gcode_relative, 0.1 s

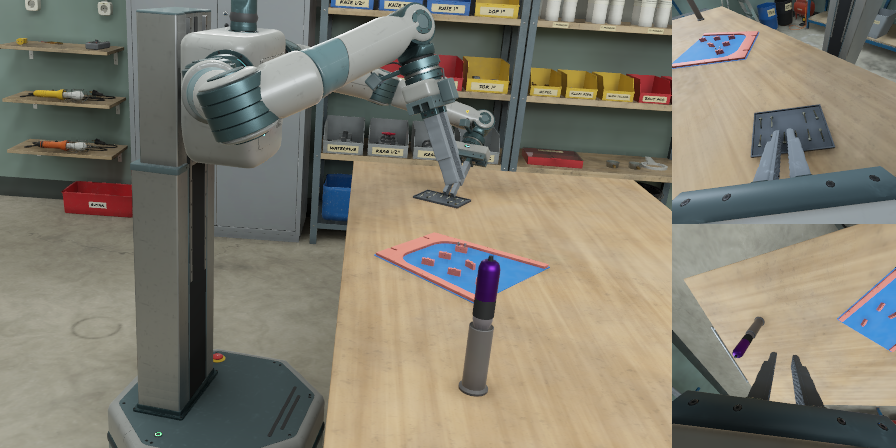R 585 -418 312, 40 -14 -90, 19 98 -6, 27. L 539 500 23, -25 -67 -70, -94 35 0, 12. Base. Camera 641 -1649 632, -19 93 -33, 97 22 6

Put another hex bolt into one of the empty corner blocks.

T2 G91 G1 X0.0 Y-0.1 Z-1.0
